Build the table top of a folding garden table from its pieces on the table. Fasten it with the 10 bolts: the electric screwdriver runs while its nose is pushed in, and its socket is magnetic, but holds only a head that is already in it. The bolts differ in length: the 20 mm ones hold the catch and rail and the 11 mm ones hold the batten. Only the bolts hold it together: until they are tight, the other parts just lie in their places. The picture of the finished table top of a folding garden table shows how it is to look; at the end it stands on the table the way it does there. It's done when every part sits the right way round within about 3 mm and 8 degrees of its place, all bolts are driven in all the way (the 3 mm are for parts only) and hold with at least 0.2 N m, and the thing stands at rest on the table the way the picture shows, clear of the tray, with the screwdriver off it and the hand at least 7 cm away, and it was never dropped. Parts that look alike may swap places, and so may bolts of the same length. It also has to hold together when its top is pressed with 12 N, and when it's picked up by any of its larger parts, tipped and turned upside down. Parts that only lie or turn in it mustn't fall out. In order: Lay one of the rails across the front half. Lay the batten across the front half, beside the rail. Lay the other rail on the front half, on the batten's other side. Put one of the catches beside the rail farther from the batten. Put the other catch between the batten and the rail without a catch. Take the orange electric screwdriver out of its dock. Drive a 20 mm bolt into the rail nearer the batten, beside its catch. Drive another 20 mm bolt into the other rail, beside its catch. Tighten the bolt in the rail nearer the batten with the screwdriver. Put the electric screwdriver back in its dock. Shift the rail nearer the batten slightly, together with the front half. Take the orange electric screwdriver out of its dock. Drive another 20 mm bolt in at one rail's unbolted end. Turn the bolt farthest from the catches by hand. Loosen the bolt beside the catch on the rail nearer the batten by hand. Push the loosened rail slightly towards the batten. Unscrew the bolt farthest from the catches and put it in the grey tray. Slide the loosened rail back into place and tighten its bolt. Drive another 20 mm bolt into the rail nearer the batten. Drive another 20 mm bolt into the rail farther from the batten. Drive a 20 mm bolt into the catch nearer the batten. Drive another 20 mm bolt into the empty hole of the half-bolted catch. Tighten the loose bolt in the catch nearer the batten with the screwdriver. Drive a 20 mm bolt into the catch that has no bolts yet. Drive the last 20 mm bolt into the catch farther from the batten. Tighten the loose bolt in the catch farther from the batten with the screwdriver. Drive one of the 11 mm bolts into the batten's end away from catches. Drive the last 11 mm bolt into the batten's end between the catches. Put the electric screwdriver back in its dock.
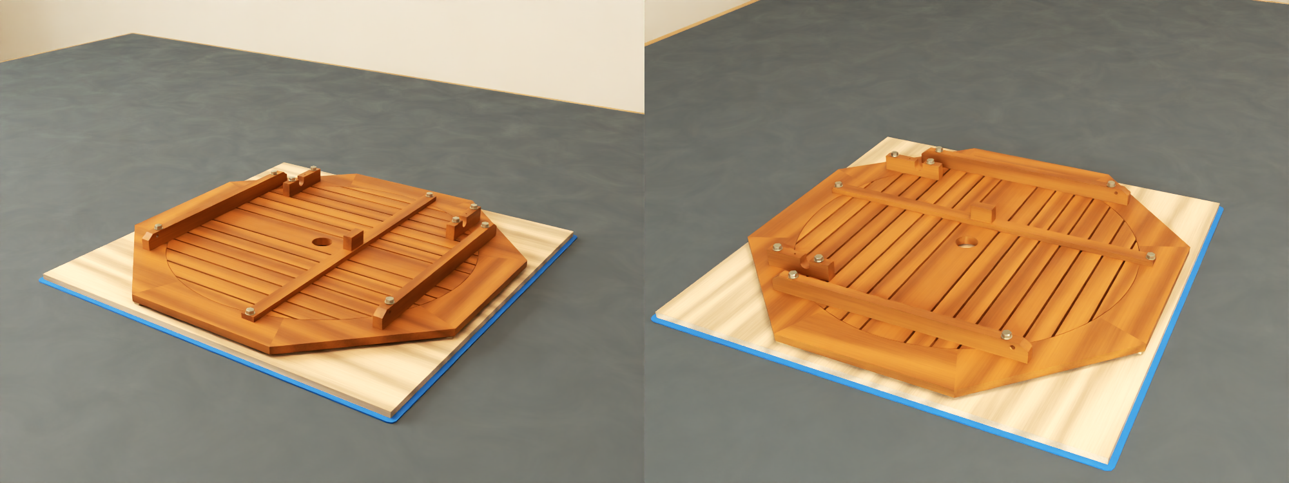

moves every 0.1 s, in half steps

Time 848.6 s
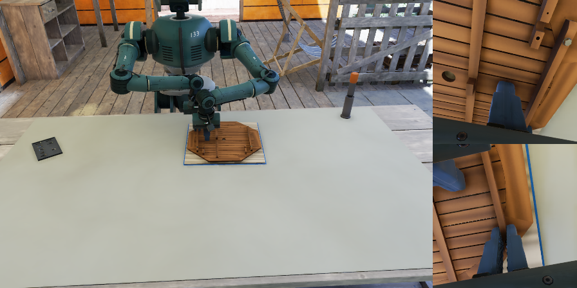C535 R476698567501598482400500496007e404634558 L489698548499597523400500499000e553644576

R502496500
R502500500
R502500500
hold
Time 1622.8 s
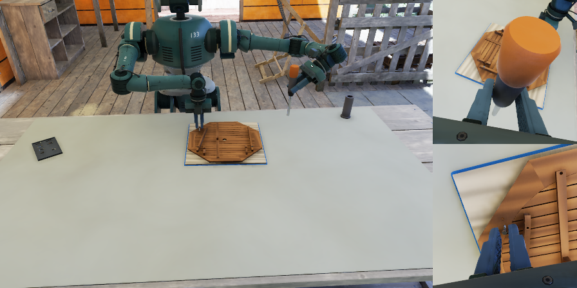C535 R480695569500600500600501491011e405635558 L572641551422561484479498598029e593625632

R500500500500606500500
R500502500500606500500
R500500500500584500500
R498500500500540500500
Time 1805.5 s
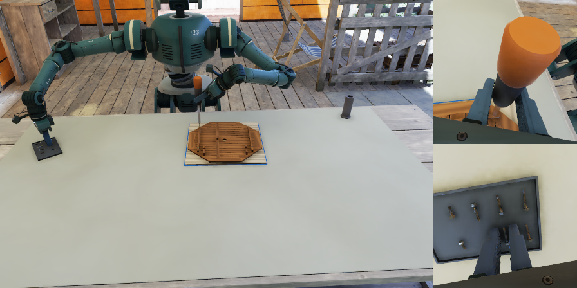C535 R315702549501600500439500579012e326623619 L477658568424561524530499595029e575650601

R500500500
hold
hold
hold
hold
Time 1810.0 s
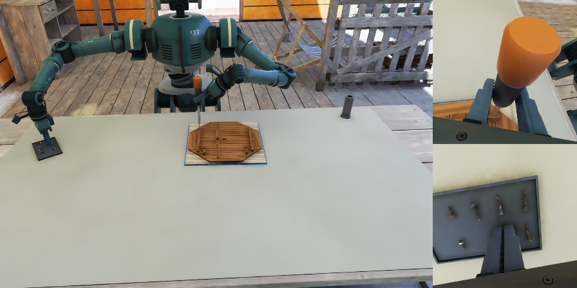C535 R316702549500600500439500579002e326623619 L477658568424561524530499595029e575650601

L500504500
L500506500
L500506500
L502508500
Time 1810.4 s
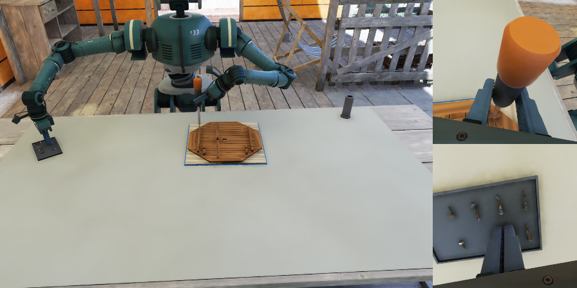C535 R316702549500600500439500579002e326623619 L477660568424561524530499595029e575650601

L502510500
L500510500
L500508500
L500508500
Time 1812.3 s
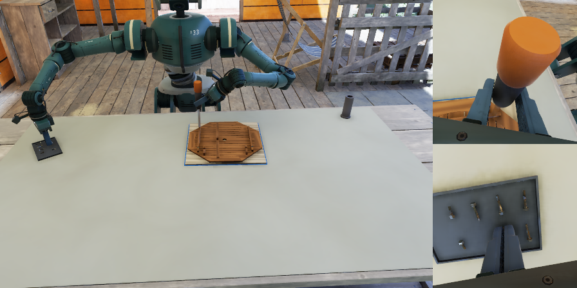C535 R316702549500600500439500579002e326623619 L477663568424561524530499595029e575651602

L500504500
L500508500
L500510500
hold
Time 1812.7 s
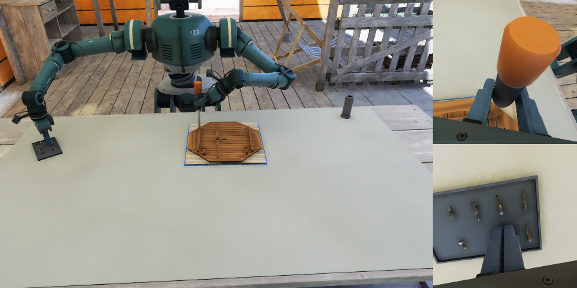C535 R316702549500600500439500579002e326623619 L477664568424561525530499595029e575651603

L500508500
hold
hold
L500508500
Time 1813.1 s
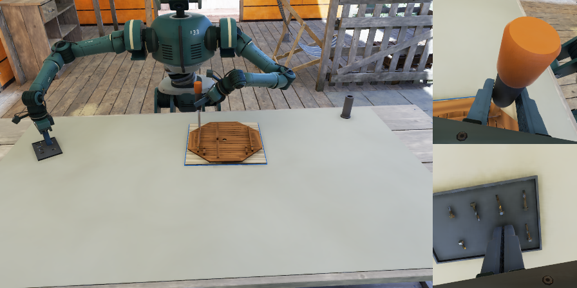C535 R316702549500600500439500579002e326623619 L477664568424561525530499595029e575652603

hold
hold
L500508500
hold
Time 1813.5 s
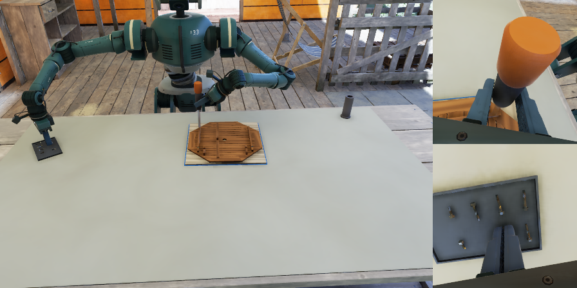C535 R316702549500600500439500579002e326623619 L477664568424560525530499595029e575652603

hold
L500508500
hold
hold
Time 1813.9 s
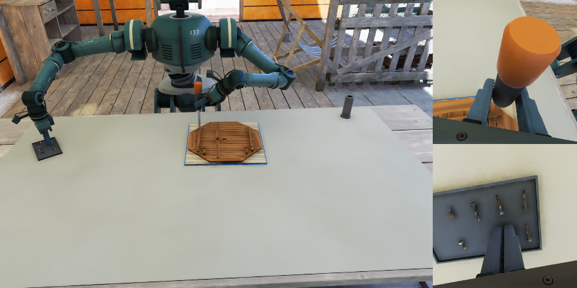C535 R316702549500600500439500579002e326623619 L477664568424560525530499595029e575652603

L500508500
hold
hold
L500508500
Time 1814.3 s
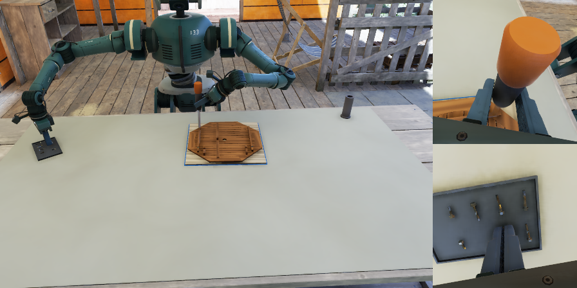C535 R316702549500600500439500579002e326623619 L477664568424560525530499595029e575652603

hold
L500510500
hold
L500508500
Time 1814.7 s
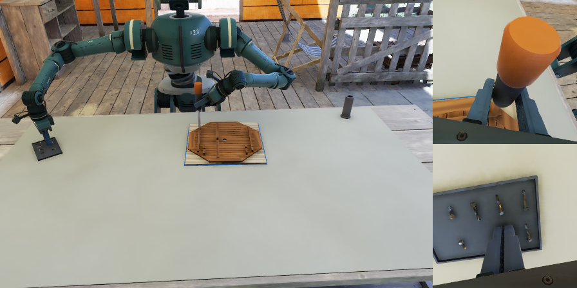C535 R316702549500600500439500579002e326623619 L477664568424560525530499595029e575652603

hold
hold
hold
L500508500
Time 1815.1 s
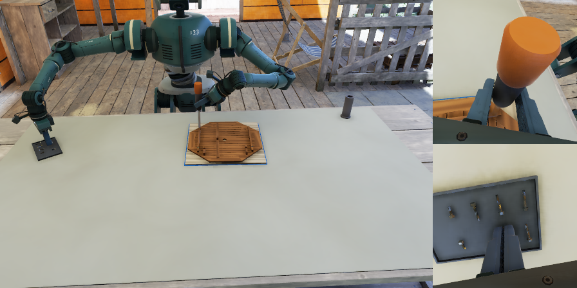C535 R316702549500600500439500579002e326623619 L477664568424560525530499595029e575652603

hold
hold
L500508500
hold
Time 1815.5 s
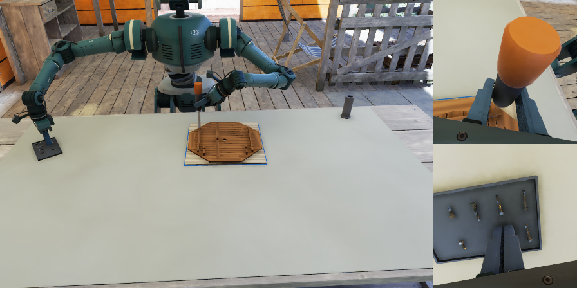C535 R316702549500600500439500579002e326623619 L477665568424560525530499595029e575652603

L500510500
hold
L500508500
hold
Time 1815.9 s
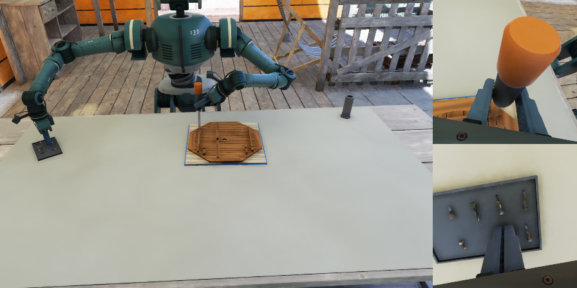C535 R316702549500600500439500579002e326623619 L477665568424560525530499595029e575652603

hold
hold
hold
L500508500
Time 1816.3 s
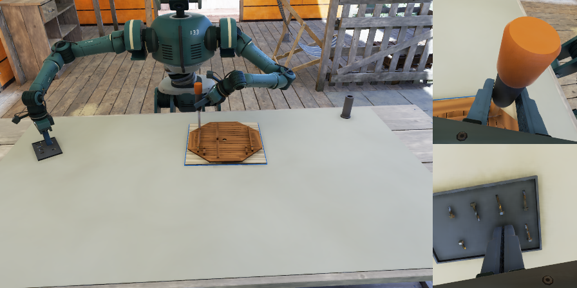C535 R316702549500600500439500579002e326623619 L477665568424560525530499595029e575652603

hold
hold
L500508500
hold
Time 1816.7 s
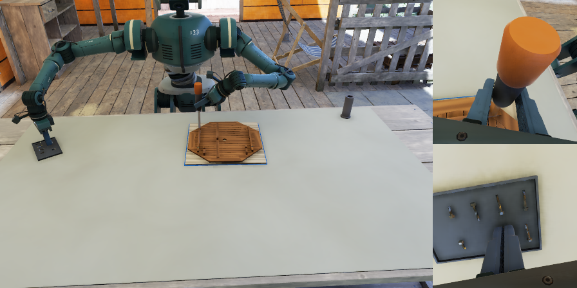C535 R316702549500600500439500579002e326623619 L477665568424560525530499595029e575652603

hold
L500508500
hold
hold
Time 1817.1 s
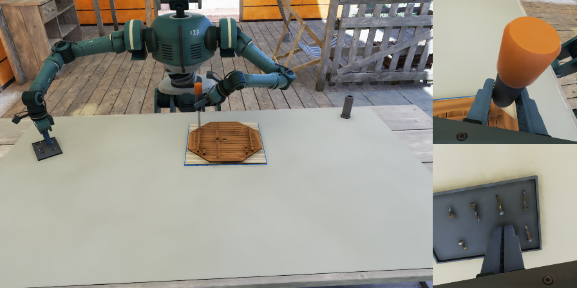C535 R316702549500600500439500579002e326623619 L477665568424560525530499595029e575652603

L500508500
hold
hold
L500508500
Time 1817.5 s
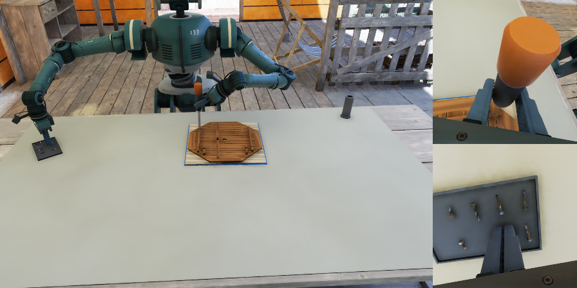C535 R315702549500600500439500579002e326623619 L477665568424560524530499595029e575652603

hold
hold
L500508500
hold
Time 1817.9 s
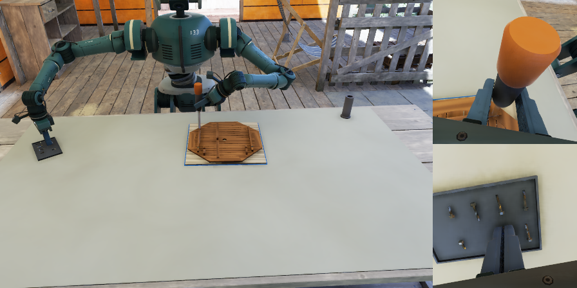C535 R315702549500600500439500579002e326623619 L477665568424560524530499595029e575652603

hold
L500508500
hold
hold
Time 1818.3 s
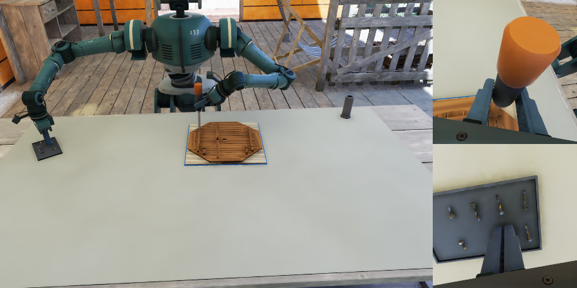C535 R315702549500600500439500579002e326623619 L477665568424560524530499595029e575652603

L500508500
L500508500
hold
hold
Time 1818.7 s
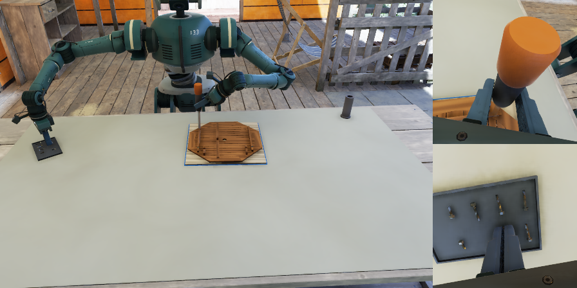C535 R316702549500600500439500579002e326623619 L477665568424560525530499595029e575652603

hold
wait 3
Le484532507
hold
hold
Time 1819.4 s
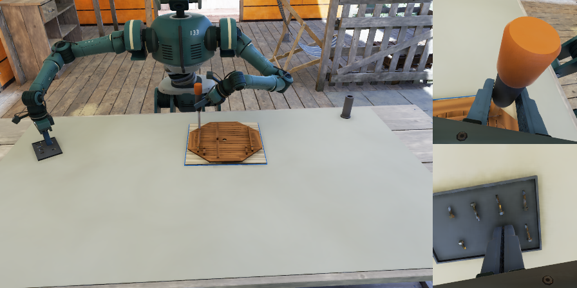C535 R316702549500600500439500579002e326623619 L477665568424560525530499595029e573656604

hold
hold
hold
hold
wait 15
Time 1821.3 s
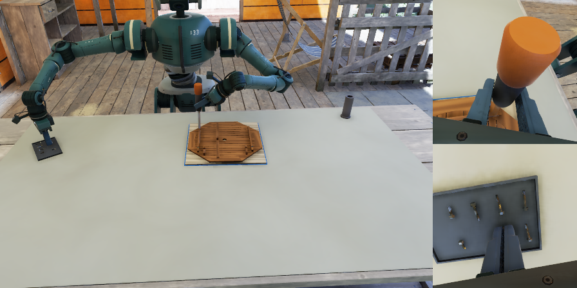C535 R316702549500600500439500579002e326623619 L477665568424560525530499595029e573656604

hold
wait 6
R500498500 L500506500
R500492500 L500498500
R502482500 L498486500
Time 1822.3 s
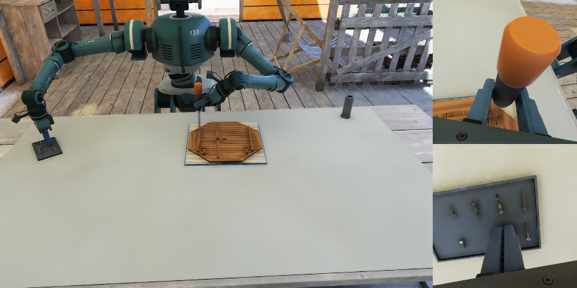C535 R316701549500600500439500579002e326623619 L477665568424560525530499595029e573656604

R510468500502502496500 L496468498500498500500
R524456501506506490500 L492446494500494500500
R544454502511510484500 L481438485500486500500
R566460503515512481500 L467440472500482500500
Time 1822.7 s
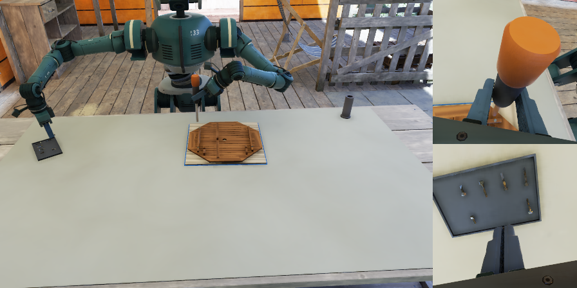C535 R323692549509599505444501583002e326622620 L474654566423561519523498597029e572653599

R584468504517514477500 L454446460500478500500
R592472504517518473500 L442452449500474500500
R598478503515518471500 L437460445498472502500
R600480501516518469500 L435466441498472502500
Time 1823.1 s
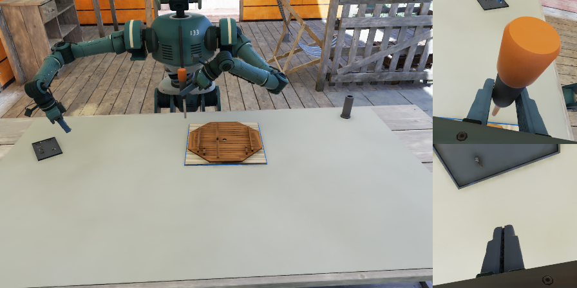C535 R343686550530594514455500589002e327623616 L462644555421561504504499600029e564650588

R602482501516518469500 L435470441500472500500
R602482499514518469500 L437470443500472500500
R604482501512518467500 L442472449498474500500
R604484501512518467500 L452474456498478500500
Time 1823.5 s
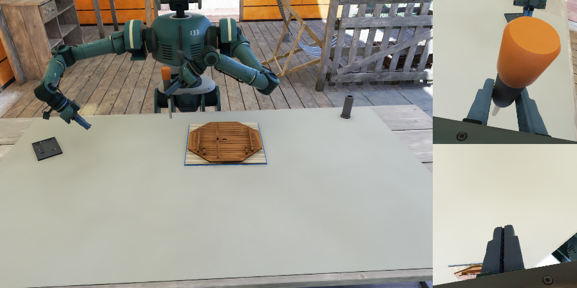C535 R366682550553583518468500595002e328626614 L448638543422562489485499599029e552645577

R602486501510518468500 L465480468500484500500
R600486499510518468500 L479488483500490502500
R602486499508518466500 L492494494
R602486497506518466500e502508496
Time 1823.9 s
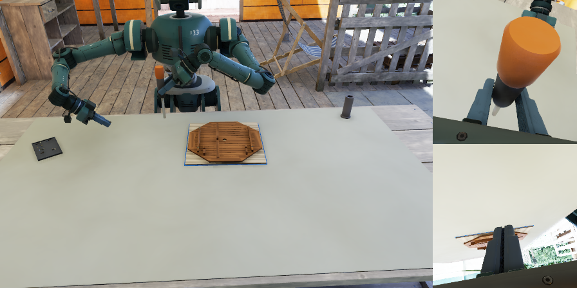C535 R386679550571568515479500598002e328629613 L445636540423562484479499598029e547643573

R600486495506518468500
R598486495504518468500
R600488495502518466500
R600490495502518466500
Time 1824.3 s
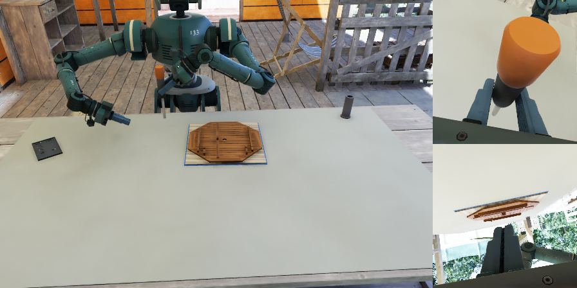C535 R411676549589546506494500600002e330633611 L445636540423561484479499598029e547643573

R598492495500518466500
R596492493500518468500
R595490490498518468500
R589490490497516470500
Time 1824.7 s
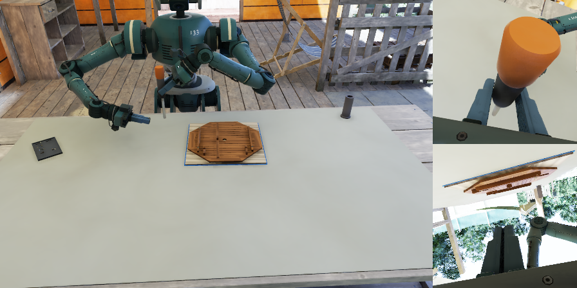C535 R432674548597522494507500600002e334642609 L445636540423561484479499598029e547643573

R579492490497514476500
R569496489497510482500
R552500492498506490500
R536502496
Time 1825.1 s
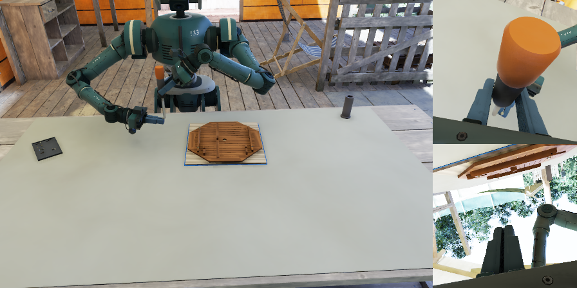C535 R446673546599511487513499599002e340653606 L445636540423561484479499598029e547643573

R522502499
R514502501
hold
hold
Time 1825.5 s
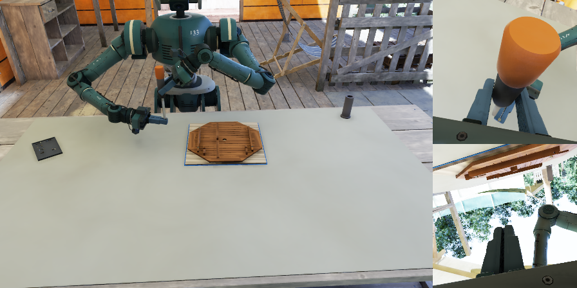C535 R448673546599511487513500599002e341654604 L445636540423561484479499598029e547643573

hold
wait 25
R500500500500500498504
R498498496
R497496488
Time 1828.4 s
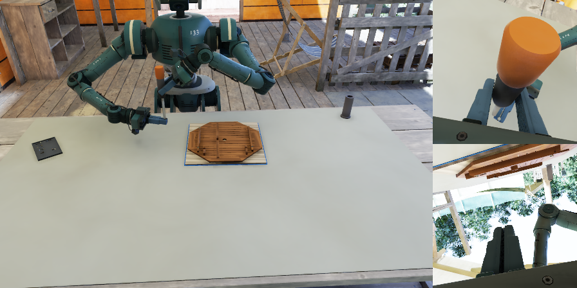C535 R448673545599510487513500599002e342654604 L445636540423561484479499598029e547643573

R497496482
R497496482
R497496488
R498494496
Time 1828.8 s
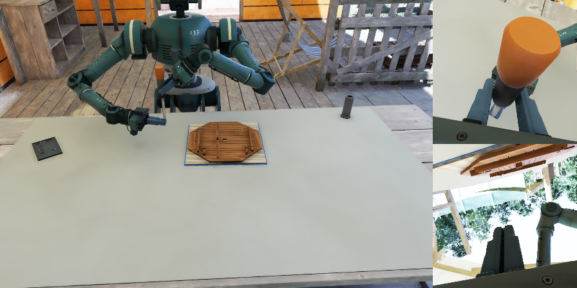C535 R447672542599510487513499599002e342654602 L445636540423561484479499598029e547643573

R500494500
R500494500
R500494500
R500492500
